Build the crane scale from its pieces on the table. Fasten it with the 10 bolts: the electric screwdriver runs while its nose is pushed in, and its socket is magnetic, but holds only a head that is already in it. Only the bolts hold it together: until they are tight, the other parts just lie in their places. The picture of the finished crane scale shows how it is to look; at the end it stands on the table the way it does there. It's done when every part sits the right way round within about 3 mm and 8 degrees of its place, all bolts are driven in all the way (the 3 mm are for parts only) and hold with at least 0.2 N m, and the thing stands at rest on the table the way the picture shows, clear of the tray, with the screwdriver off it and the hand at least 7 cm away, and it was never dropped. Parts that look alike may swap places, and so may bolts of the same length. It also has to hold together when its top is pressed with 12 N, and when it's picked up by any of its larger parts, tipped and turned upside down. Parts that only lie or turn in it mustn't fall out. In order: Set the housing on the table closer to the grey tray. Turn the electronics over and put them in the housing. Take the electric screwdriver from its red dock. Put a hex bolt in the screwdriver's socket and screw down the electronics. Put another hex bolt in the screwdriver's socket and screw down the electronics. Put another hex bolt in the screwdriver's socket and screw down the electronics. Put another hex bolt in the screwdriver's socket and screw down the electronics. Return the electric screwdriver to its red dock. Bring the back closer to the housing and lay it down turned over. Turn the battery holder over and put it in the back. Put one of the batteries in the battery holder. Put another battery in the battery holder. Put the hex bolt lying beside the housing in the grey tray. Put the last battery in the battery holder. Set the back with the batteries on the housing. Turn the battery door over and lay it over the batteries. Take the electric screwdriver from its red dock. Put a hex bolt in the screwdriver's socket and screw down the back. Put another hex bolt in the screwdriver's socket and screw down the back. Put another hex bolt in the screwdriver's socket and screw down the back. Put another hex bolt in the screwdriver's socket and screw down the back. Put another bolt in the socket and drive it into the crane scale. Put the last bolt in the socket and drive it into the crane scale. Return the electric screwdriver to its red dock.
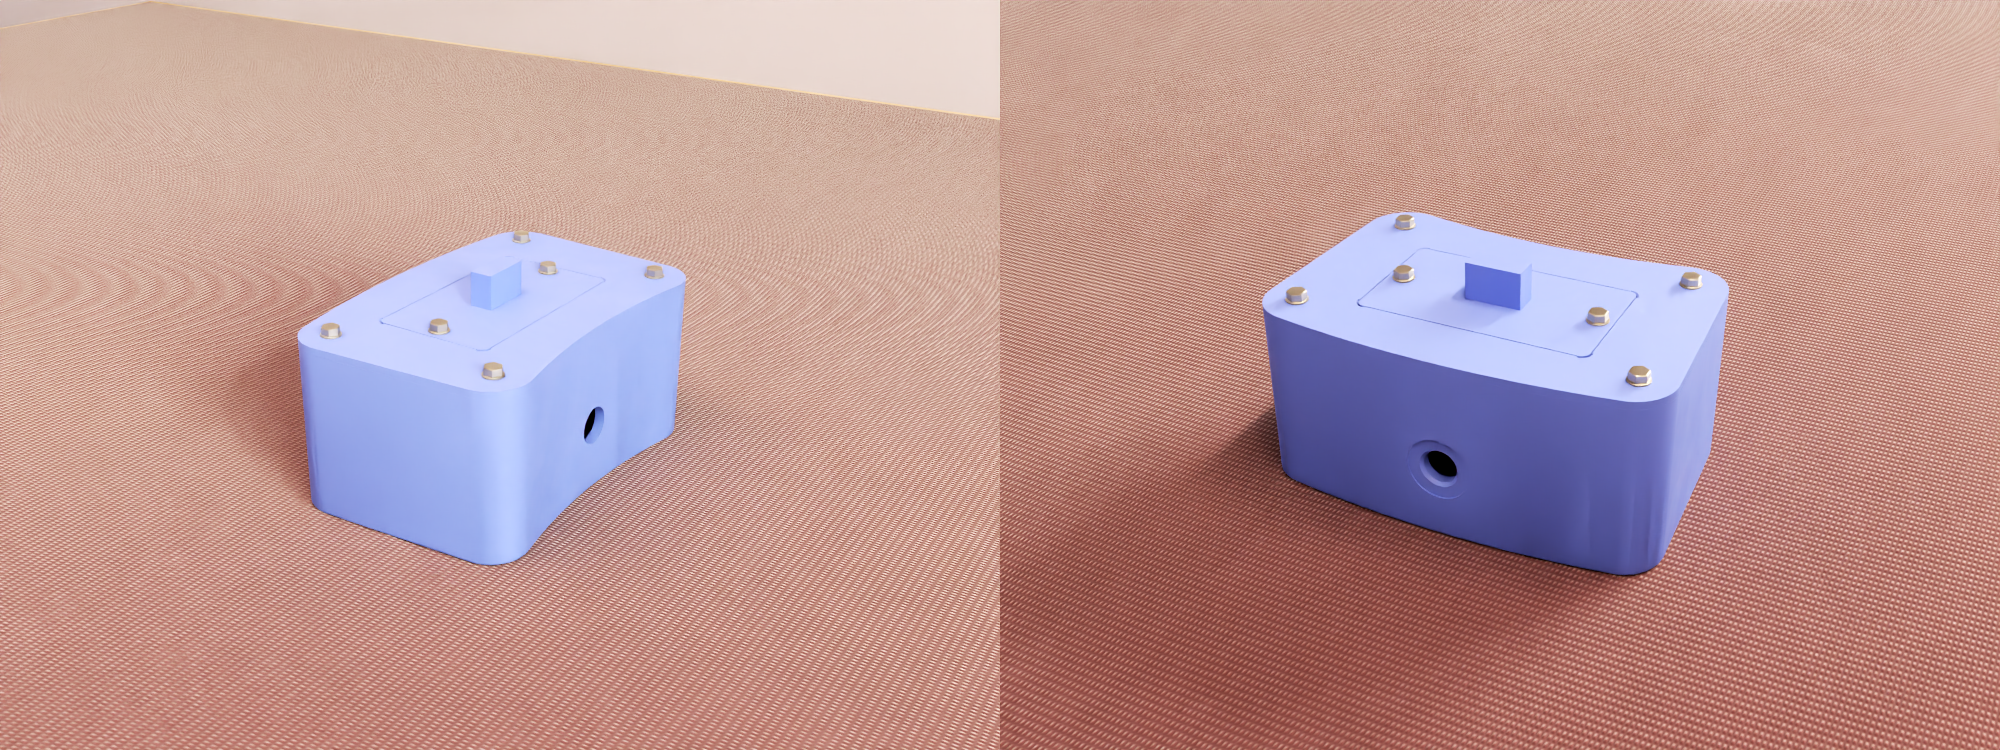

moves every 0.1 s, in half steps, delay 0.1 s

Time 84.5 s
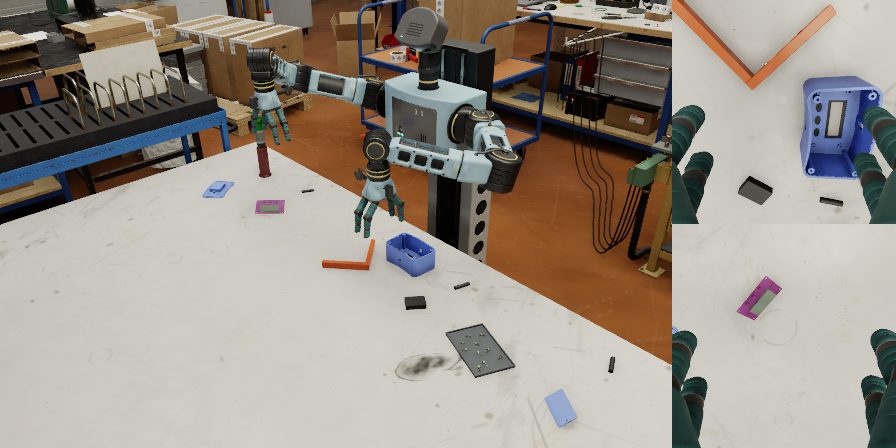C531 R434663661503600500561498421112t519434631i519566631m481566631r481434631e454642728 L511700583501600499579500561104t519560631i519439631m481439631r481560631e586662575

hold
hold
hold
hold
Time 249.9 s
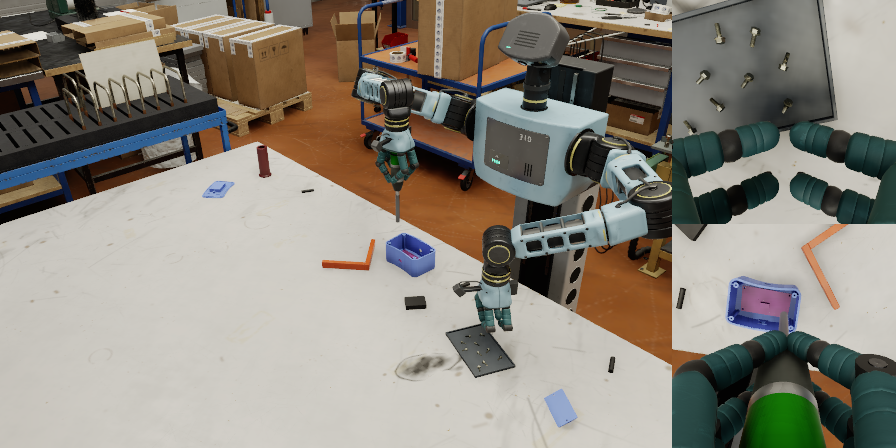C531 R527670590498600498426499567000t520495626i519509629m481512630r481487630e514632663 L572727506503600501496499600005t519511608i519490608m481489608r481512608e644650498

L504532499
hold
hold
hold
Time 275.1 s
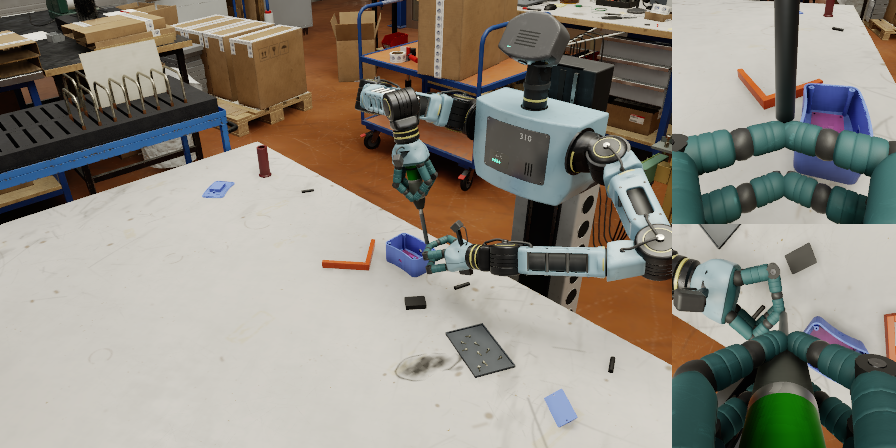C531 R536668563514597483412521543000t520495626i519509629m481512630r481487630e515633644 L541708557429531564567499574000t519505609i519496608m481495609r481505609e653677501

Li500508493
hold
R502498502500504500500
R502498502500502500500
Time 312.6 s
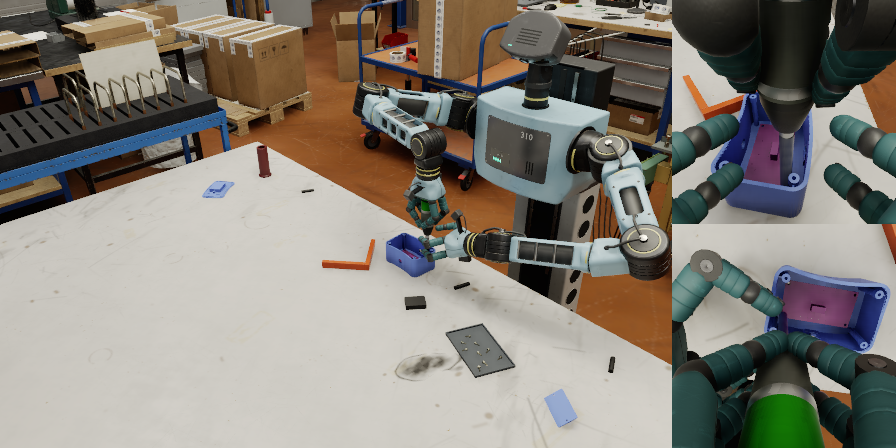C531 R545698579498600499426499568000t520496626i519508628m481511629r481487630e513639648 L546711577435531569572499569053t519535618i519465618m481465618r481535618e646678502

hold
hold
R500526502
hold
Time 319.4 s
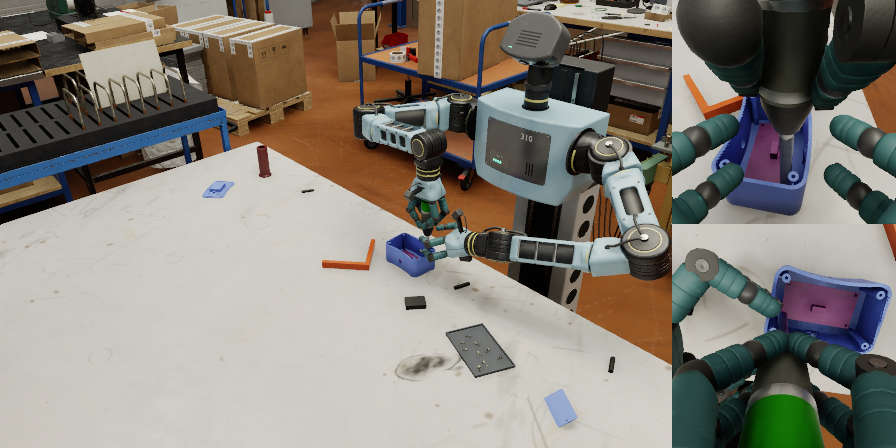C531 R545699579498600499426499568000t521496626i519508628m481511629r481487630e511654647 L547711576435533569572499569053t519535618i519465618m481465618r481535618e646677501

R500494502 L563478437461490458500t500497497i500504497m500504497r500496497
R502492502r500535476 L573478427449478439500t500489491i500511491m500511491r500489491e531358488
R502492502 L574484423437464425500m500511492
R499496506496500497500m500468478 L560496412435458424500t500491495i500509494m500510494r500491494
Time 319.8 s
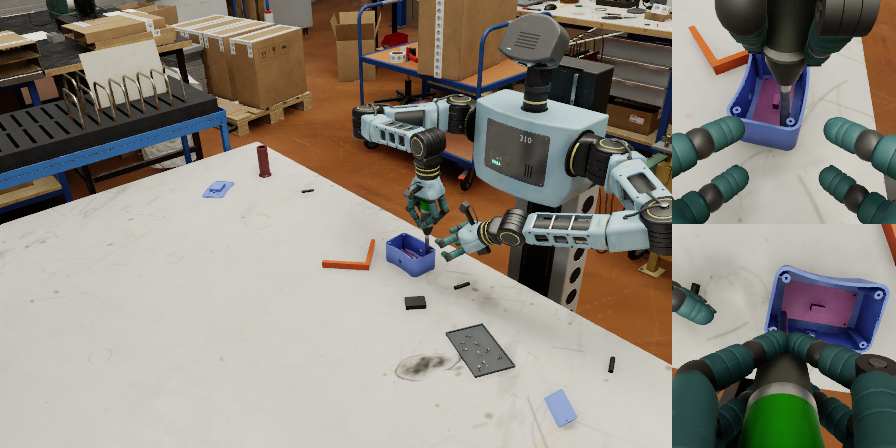C531 R545698579499600499426499568000t521496626i519508628m481511629r481487630e511653647 L557708567443560556568497573040t519528612i519472613m481471613r481529613e651659498

R491496513491500492500r500534477 L544508401442464434500t500490499i500509498m500509498r500491498
R479496522485500483500 L528516389455476447500t500488499i500511499m500511499r500489499
R467498532477500473500i500471480 L517522383466488457500t500489500i500512500m500511500r500488500
R460504539472500466500t498513492 L511526380474494464500t500498498i500503498m500504498r500496498e487484504
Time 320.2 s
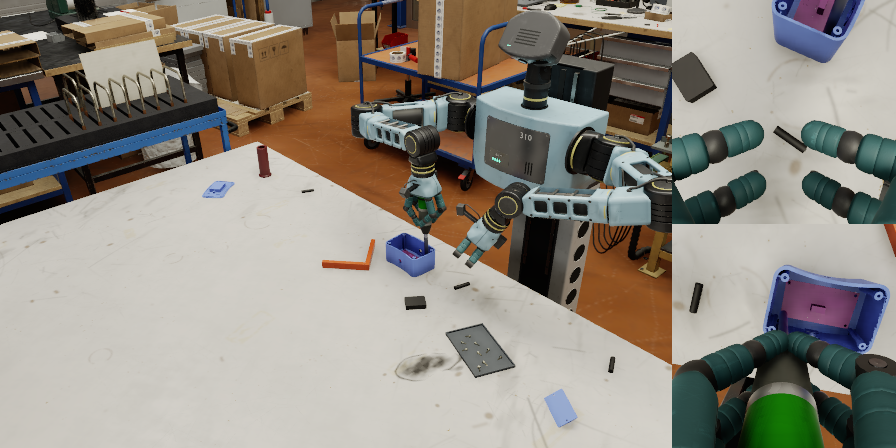C531 R543697581504600494426507567000t521496626i519508628m481511629r481487630e510653651 L564710550462589525553499585016t519515609i519483609m481483609r481518609e650647498

R456508540470500464500 L508530377478498467500t500497497i500506496m500507496r500494496
R456514538470500464500 L506532375479500470500t500494496i500509494m500510494r500491494
R458518537472500466500 L505532371481500470500i500510495m500510495r500490495
R466516530475502471500 L505534371481500470500m500506497r500494497
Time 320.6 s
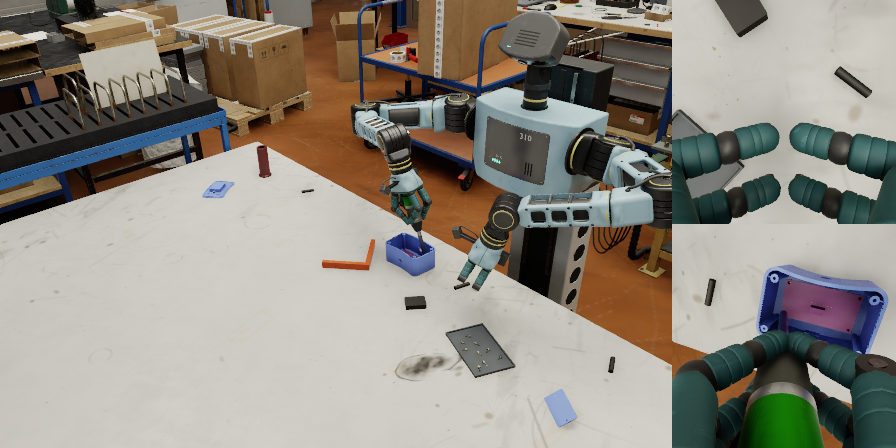C531 R537699587523595478430532564000t521496626i519509628m481511629r481487630e510659670 L565715530478597514552500586001t519509606i519491605m481492605r481509605e649645498

R473510523480502478500 L506536375481500470500t500503504i500496505m500496505r500503505
R478494518487500485500 L509538378481500470500i500495505
R479474516 L511536382481500472500m500496504
R477454516498500498500 L509538400482500476500
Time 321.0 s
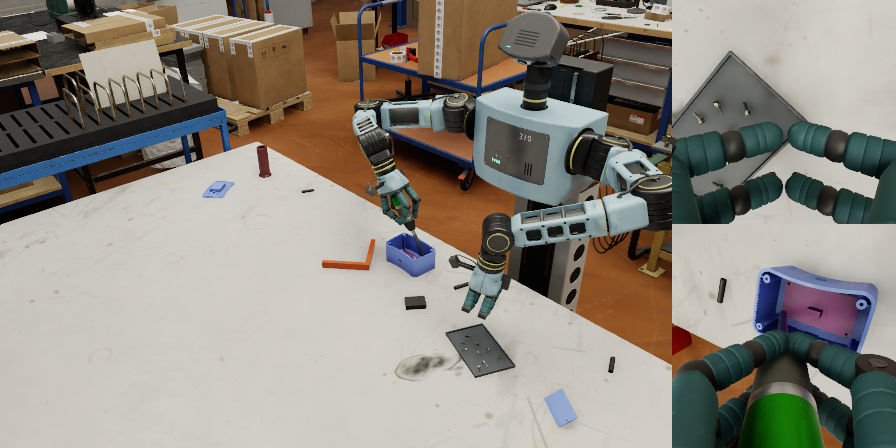C531 R532700590535588468435547560000t521496626i519508628m481511629r481487630e513662682 L566721509494600505551499586003t519510609i519491608m481491608r481509608e645646498

R477436516504500503500 L506542426487500483500r500501500e458508506
R478420508513500515500e488470469 L503544454492502490500
R482408497526500532500 L503546476
R489396484538500546500 L502534490
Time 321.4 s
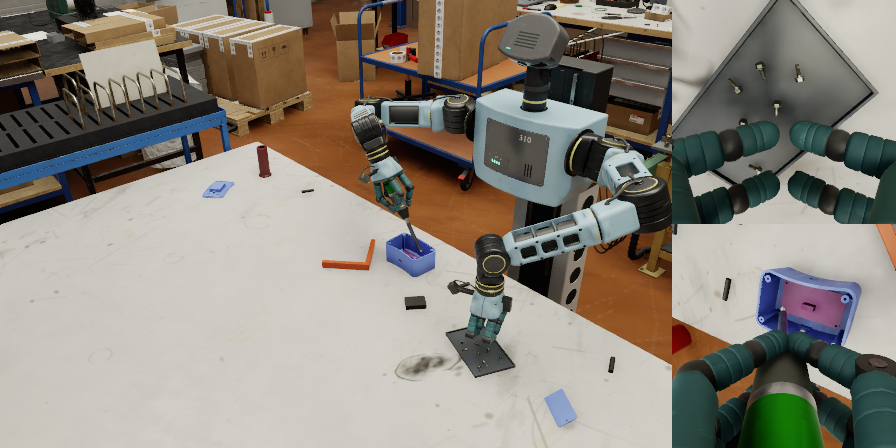C531 R528690592532590471434543561000t521496626i519508628m481511629r481487630e513660682 L567728497504600499552499586005t519511609i519490609m481490609r481510609e639647499

R492394476543500551500e483414379 L503522496498500500500
R496402477540500548500m500469479e495406387
R498416481533500541500e507406412
R500442490523500529500
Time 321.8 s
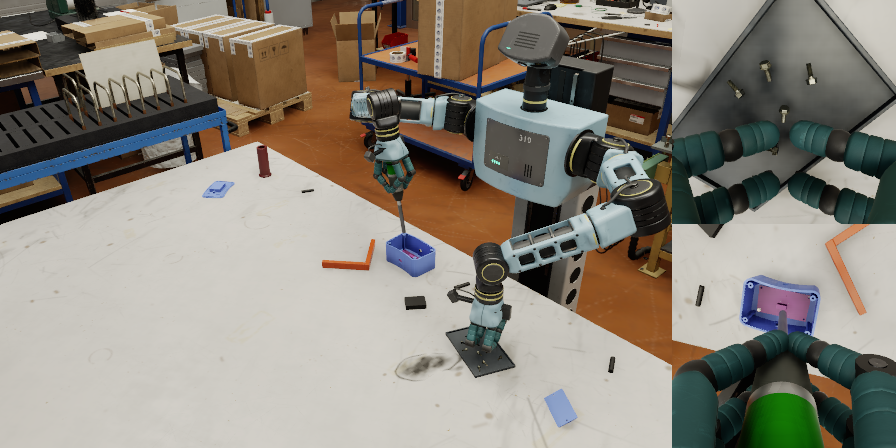C531 R526675589508599492427512567000t521496626i519508628m481511629r481487630e510648666 L567731496504600498552500586005t519511609i519490609m481490609r481510609e637649499

R501466496
hold
R502494502501500504500
hold
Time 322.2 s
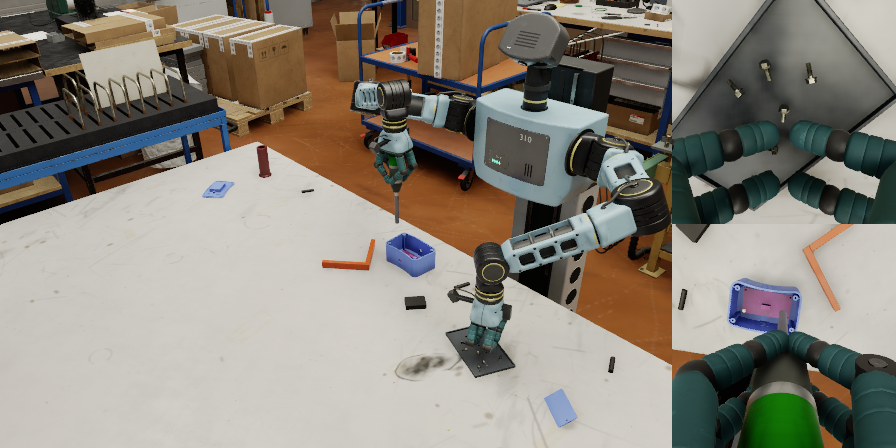C531 R526669588499600499426500567000t521496626i519508628m481511629r481487630e512640659 L567731496504600498552500586005t519511609i519490609m481490609r481510609e637648499

hold
hold
R502498500
hold
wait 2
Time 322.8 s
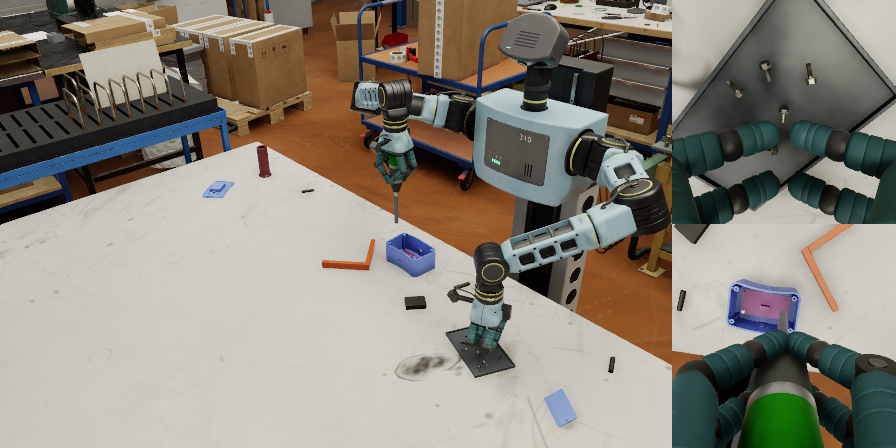C531 R526669588498600499426499567000t521496626i519508628m481511629r481487630e512639659 L567731497504600498552500586005t519511609i519490609m481490609r481510609e637648499

hold
L502500502
L500504500
L500510500
L500512500
L500514500
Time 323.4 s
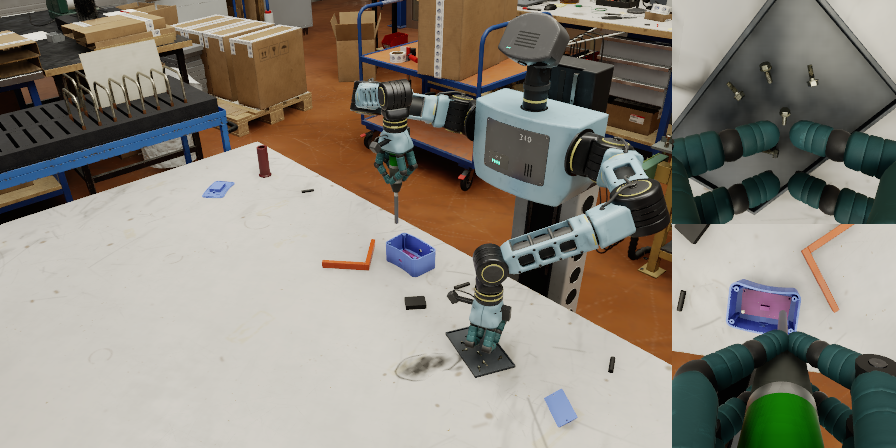C531 R526669588498600499426499567000t521496626i519508628m481511629r481487630e512639659 L567732496504600498552500586005t519511609i519490609m481490609r481510609e637649499

L500512500
L500512500
L502512500
L502510500
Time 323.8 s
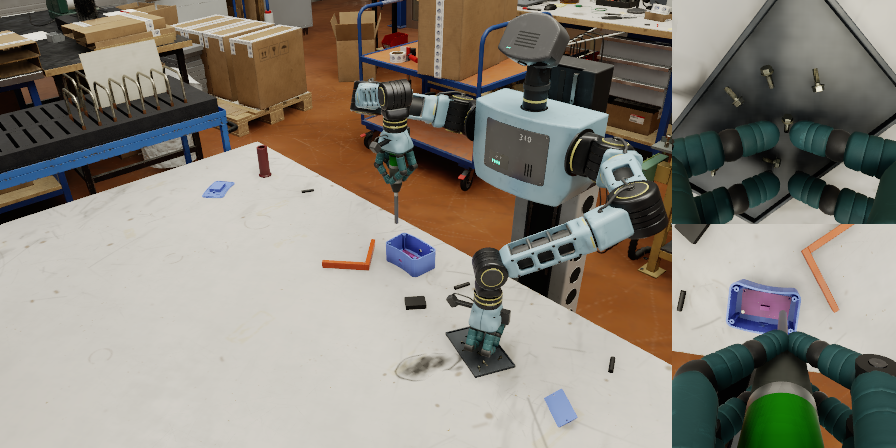C531 R526669588498600499426499567000t521496626i519508628m481511629r481487630e512639659 L567734496504600498552500586005t519511609i519490609m481490609r481510609e636650499

hold
hold
hold
hold
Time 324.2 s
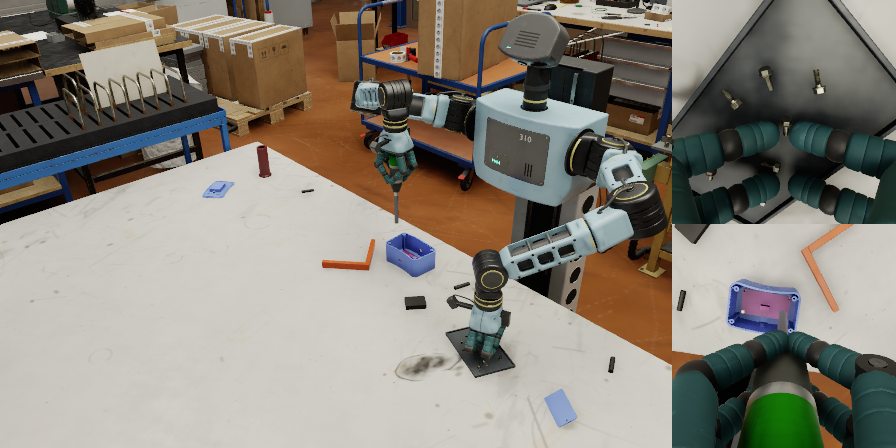C531 R526669588498600499426499567000t521496626i519508628m481511629r481487630e512639659 L567736496504600498552500586005t519510609i519490609m481490609r481510609e636650499

hold
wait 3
Li500500501
Lt500497501i500503501m500504500r500497500
Lt500495500i500505500m500505500r500495500
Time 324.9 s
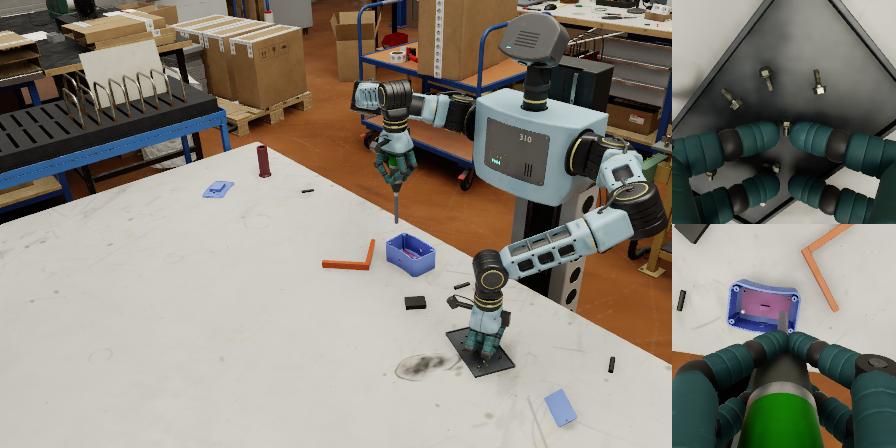C531 R526669588498600499426499567000t521496626i519508628m481511629r481487630e512639659 L567736496504600498552500586004t519510609i519490609m481490609r481510609e636650499

L502502500m500505500
Lt500499500i500501500m500501500r500499500
L502502502t500498499i500503499m500503498r500497498
Li500503498m500504497
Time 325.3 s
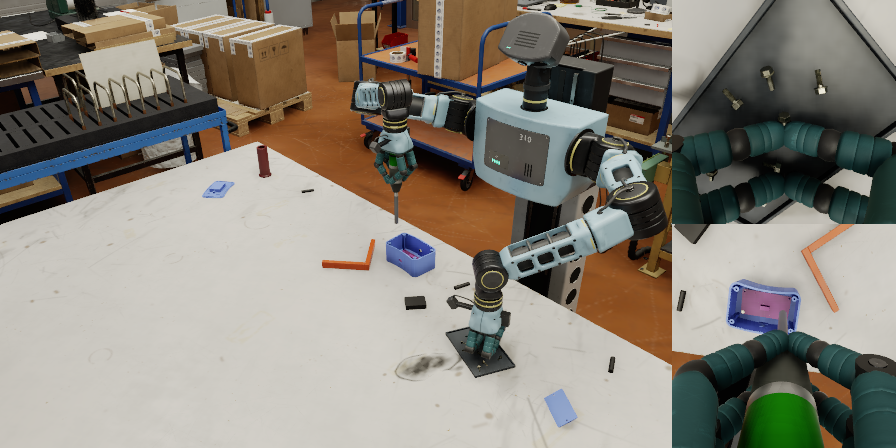C531 R526669588498600499426499567000t521496626i519508628m481511629r481487630e512639659 L567736496504600498552500586000t519506609i519494609m481494609r481507609e636650499

hold
Li500502499r500497498
hold
hold
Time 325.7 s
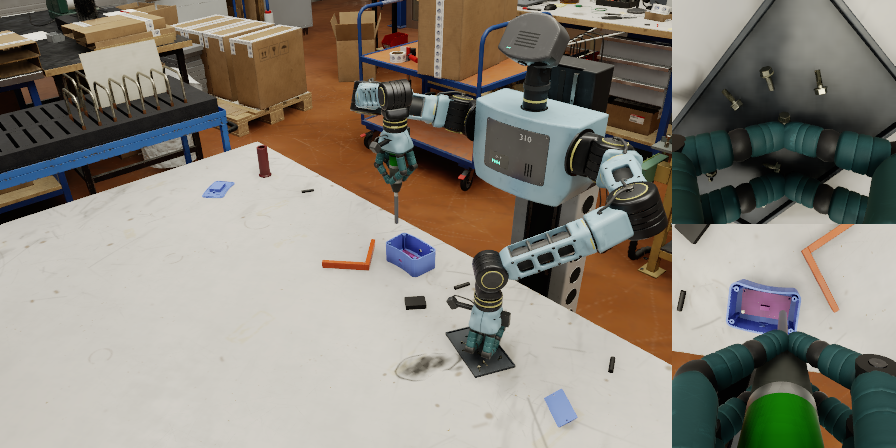C531 R526669588498600499426499567000t521496626i519508628m481511629r481487630e512639659 L567736496504600498552500586000t519505608i519495608m481494609r481507609e636650499

Lt500499499m500504497r500496497
hold
Li500503499
Lr500496498
hold
Lt500498499r500496497
Li500503498m500505497r500495497
Li500504497m500506496r500494496
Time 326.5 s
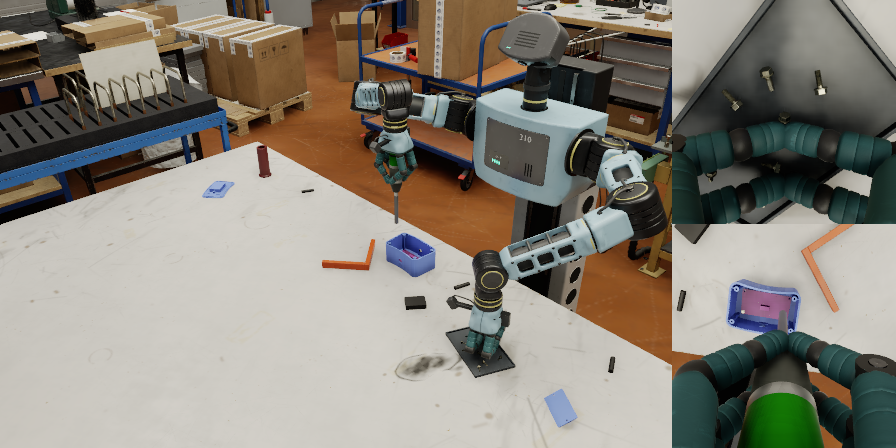C531 R526669588498600499426499567000t521496626i519508628m481511629r481487630e512639659 L567736496504600498552500586000t519505608i519495608m481494609r481506609e636650499

Lt500497499i500505497
Lt500497498m500507495r500494495
L502490502t500496498i500506496r500493495
L504480503t500496497i500507495m500508494r500492494
L504468503t500495497
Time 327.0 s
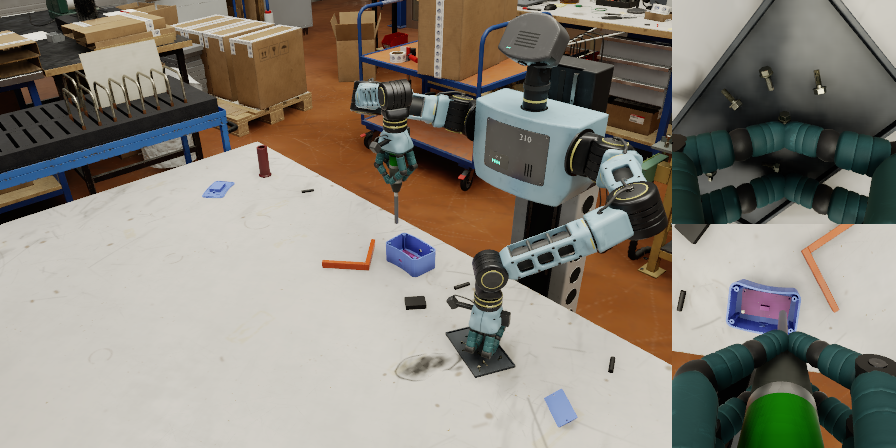C531 R526669588498600499426499567000t521496626i519508628m481511629r481487630e512639659 L567735496504600498552500586000t519505608i519495608m481495609r481506608e636650499

L504464503i500508494m500509493r500491493
L504472503
Lt500495496r500491494
hold
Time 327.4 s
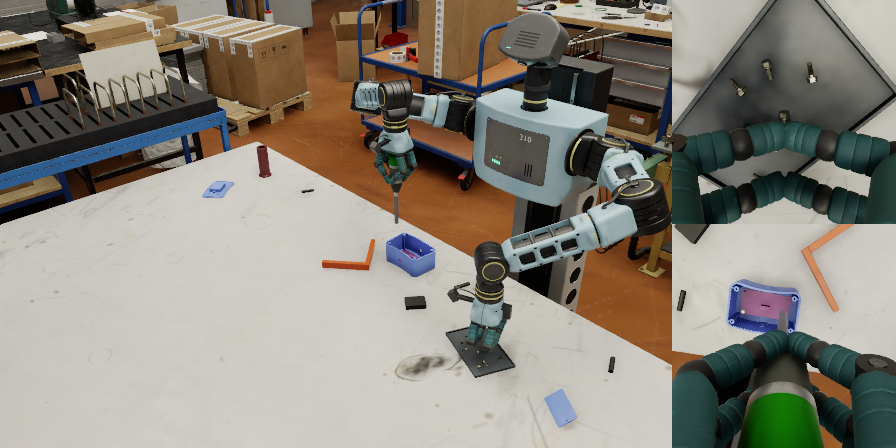C531 R526669588498600499426499567000t521496626i519508628m481511629r481487630e512639659 L567731496504600497552500586000t519505608i519495608m481495608r481506608e637649499

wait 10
L502498500
hold
hold
L498490508501500504500
L495482517506502509500
L492474531511504516500
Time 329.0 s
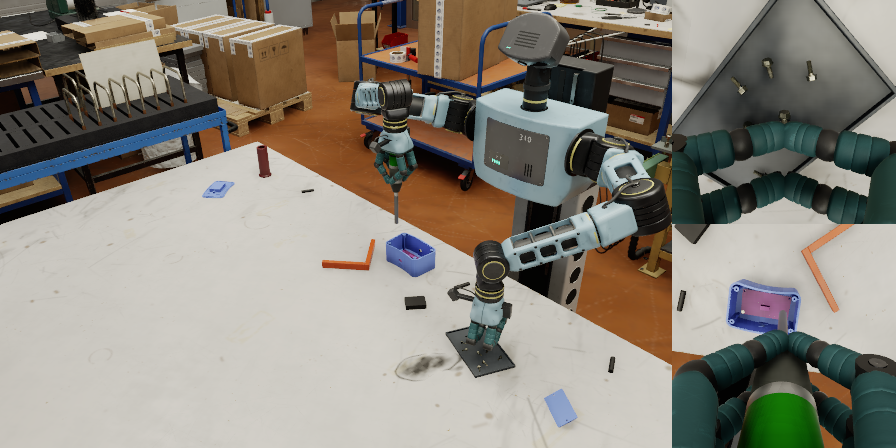C531 R526669588498600499426499567000t521496626i519508628m481511629r481487630e512639659 L567730496504600498552500586000t519505608i519495608m481495608r481506608e638648499

L490474541514504521500
L489478549518504524500
L488480551520504524500
L486482552520506524500
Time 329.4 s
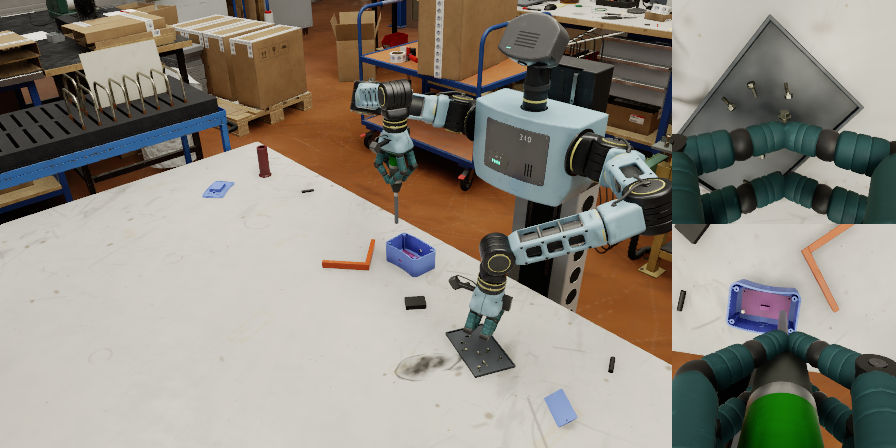C531 R526669588498600499426499567000t521496626i519508628m481511629r481487630e512639659 L565726502494600504553500585000t519505608i519495608m481495608r481506608e643648498

L486482550519506526500
L486480552519506526500
L488480553521506527500
L488482553521506527500
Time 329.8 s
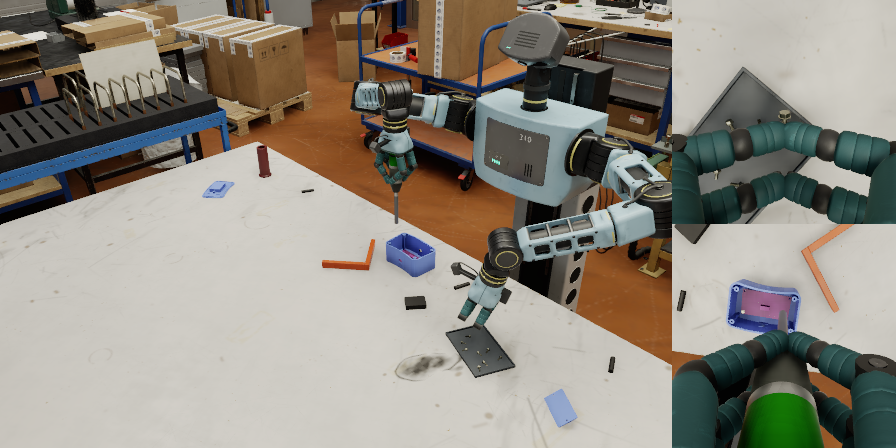C531 R526669588498600499426499567000t521496626i519508628m481511629r481487630e512639659 L562723510480597515556498583000t519505608i519495608m481495608r481506608e648650498

L488484551521506527500
Ri500472480 L487484548519504526500
L487482548519504526500
L487482548519504526500
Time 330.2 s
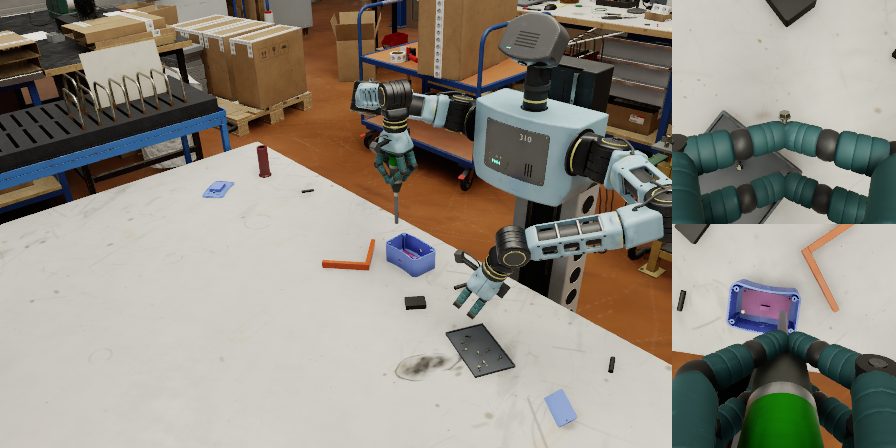C531 R526669588498600499426499567000t521496626i519508628m481511629r481487630e512639659 L560721519467591527559497581000t519505608i519495608m481495608r481506608e652652498

L486482550519506526500
L488482553519506526500
L486480552519506526500
L486480552519506526500
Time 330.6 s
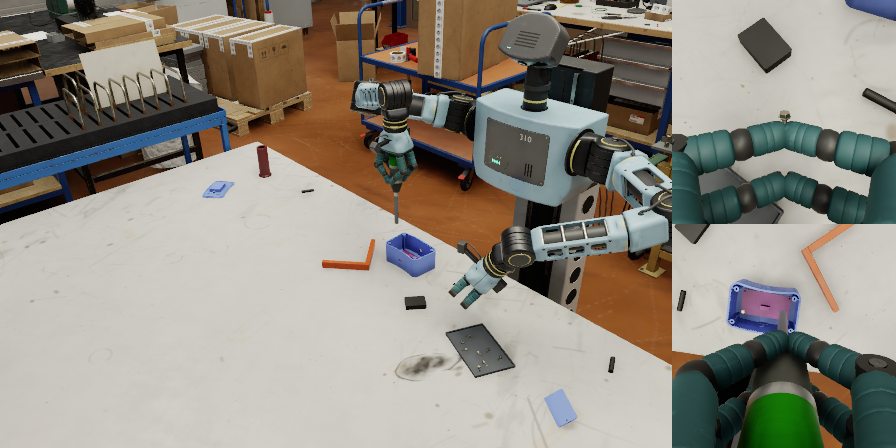C531 R526669588498600499426499567000t521496626i519508628m481511629r481487630e512639659 L557718527456582537562498579000t519505608i519496608m481495608r481506608e656655498

L485482554521506527500e508514502
R507496487498500498500 L487482555521504527500t500497498i500505496m500507495r500494495
R512492470495500495500e508480481 L490482553521504527500t500499500i500502499m500504498r500496498
R522492451492500490500 L488484551519504528500e506526501
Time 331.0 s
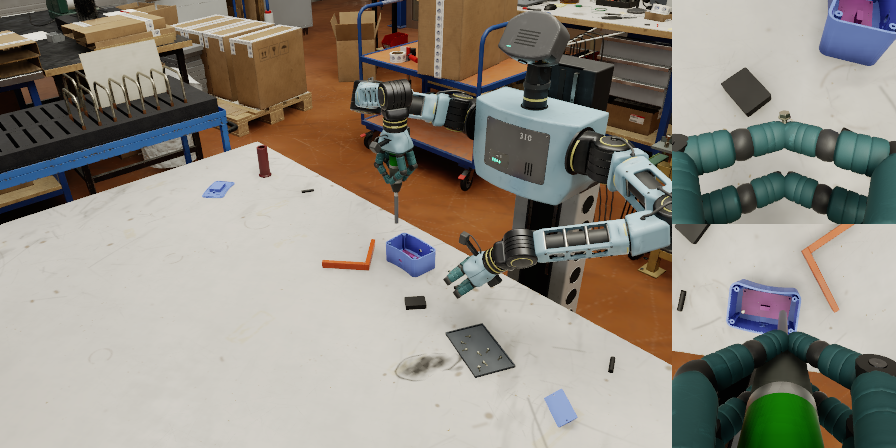C531 R526669588498600499426499567000t521496626i519508628m481511629r481487630e511638659 L554714535447570547565498576000t519505608i519496608m481495608r481506608e657657498

R528488440488502489500 L484486550519506528500i500502498
R531486435488502488500 L476486550521504527500t500498499i500503498
R531486435488500488500e507492454 L468490551521502527500
R531486433486500487500 L460494549522500525500i500504497m500506496r500494496
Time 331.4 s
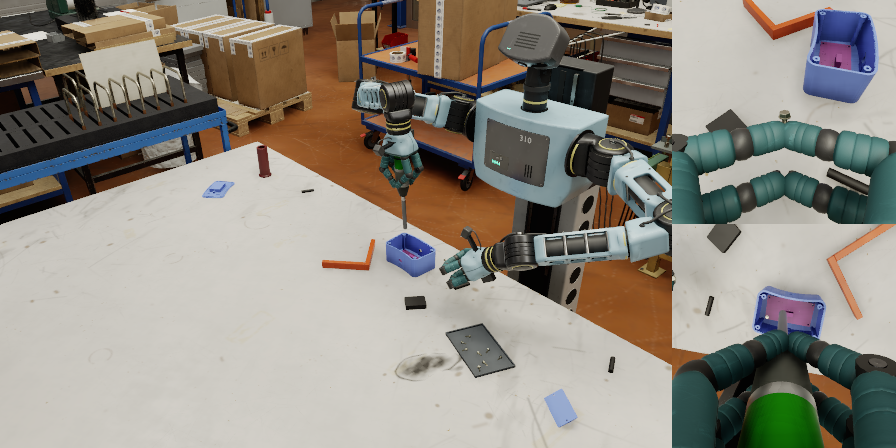C531 R529668579503600494426506567000t521496626i519508628m481511629r481487630e513637653 L551712544439556555567499574000t519505608i519496608m481495609r481506609e658661498

R529486432486500487500 L454496548522500525500t500497498i500505497
R529488436486500487500 L454500546522500525500i500505496m500507495r500493495e469574512
R525490446488500489500 L455502544520500522500t500496497i500506495
R519492463491500492500 L467502532515498517500m500508494r500492494e482570517
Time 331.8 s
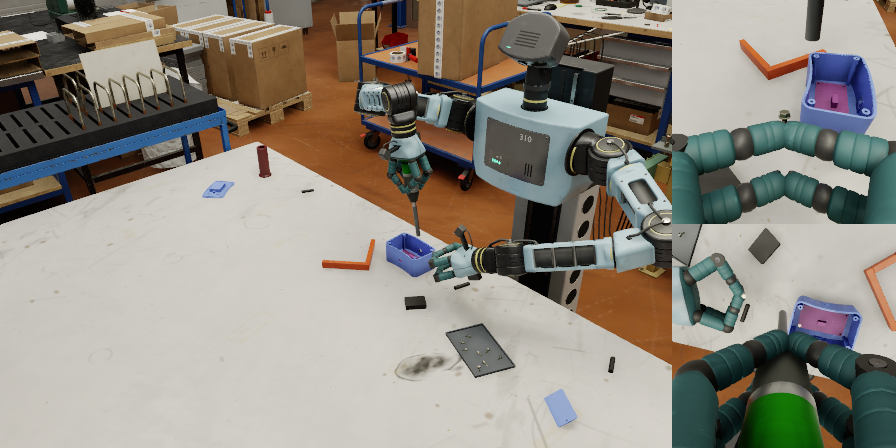C531 R534666568511599488427516567000t521496626i519508628m481510629r481487630e514636645 L544711551433541562567499574000t519504608i519496609m481495609r481506609e653669499

Li500507495
L494500509t500495496i500508494m500509493r500491493
hold
R502498502 Li500508493m500510492r500490493
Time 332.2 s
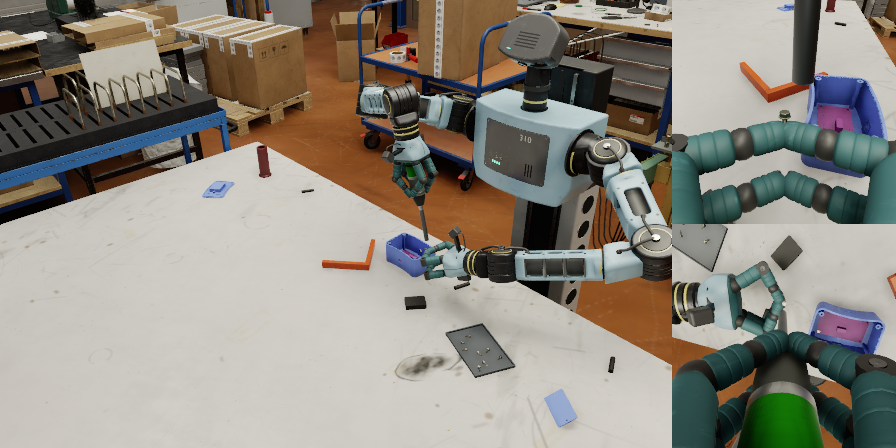C531 R536666563514598485428521566000t521496626i519508628m481510629r481487630e515636641 L540711555430532564567499574000t519504608i519496609m481495609r481506609e651677501

Lt500496497i500506495m500508494r500492494
Lt500498499i500503498m500505497r500495497
Lr500496497
hold
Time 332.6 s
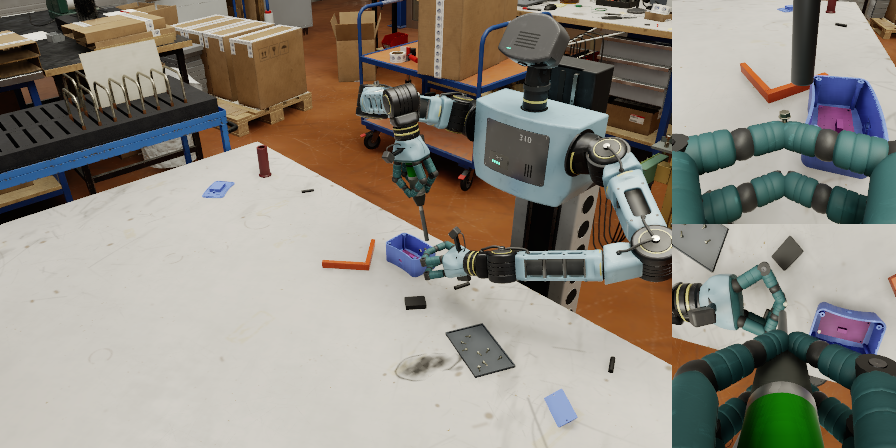C531 R536666562514598484428521566000t521496626i519508628m481510629r481487630e515637642 L540711555430531564567499574000t519504608i519496608m481495609r481506609e651678501

Li500504497r500495496
Lt500497498m500506496r500494496
Li500505496m500507495r500493495
hold
Lt500496497i500506495m500508494r500492494
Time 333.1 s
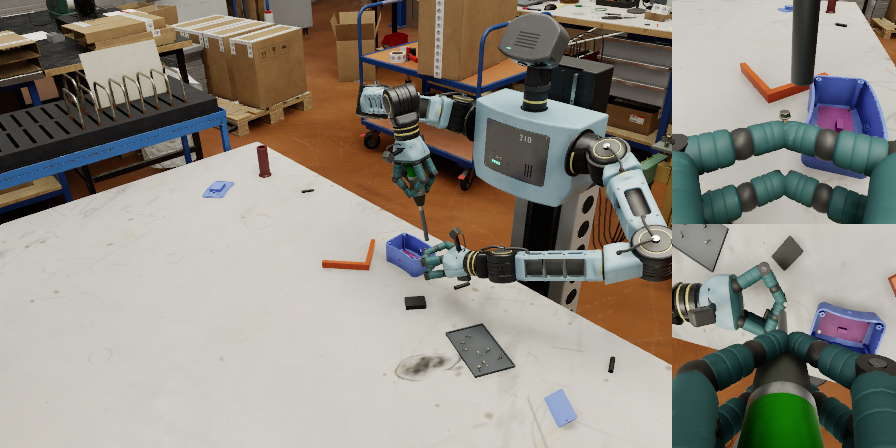C531 R536666563514598484428521566000t521496626i519508628m481510629r481487630e515637642 L540711555430531564567499574000t519504608i519496609m481495610r481506609e651678501

Li500507495
Li500507494m500509493r500491493
Lt500497498i500505496m500506495r500493495
Lt500498499i500503498m500505497r500495497
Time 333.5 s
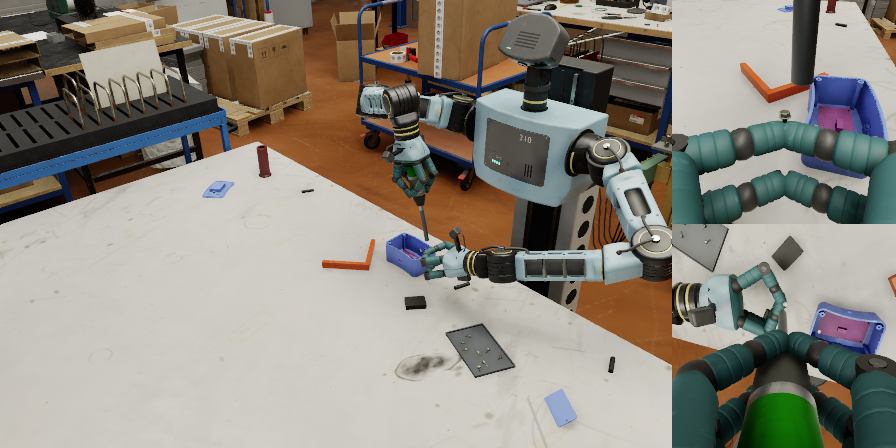C531 R536666563514598484428521566000t521496626i519508628m481510629r481487630e515637642 L540711555430531564567499574000t519504608i519496609m481495610r481506609e651678501

hold
hold
Lm500505496
hold
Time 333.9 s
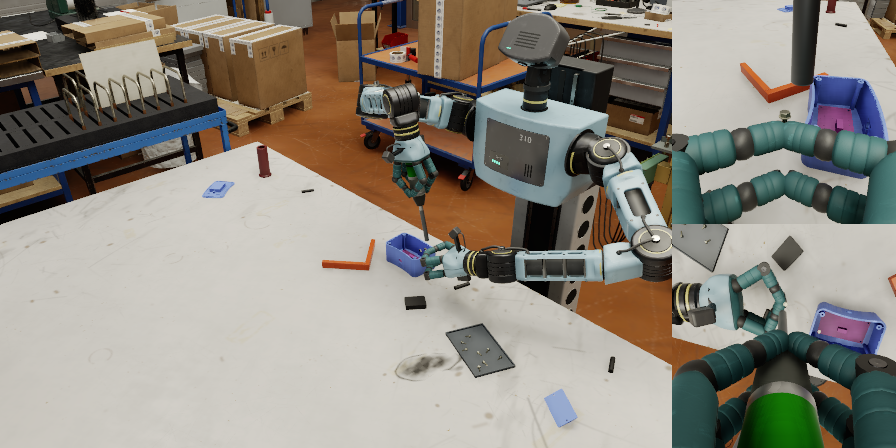C531 R536666563514598484428521566000t521496626i519508628m481510629r481487630e515637642 L540711555430531564567499574000t519504608i519496609m481495610r481506610e651678501

hold
hold
hold
hold
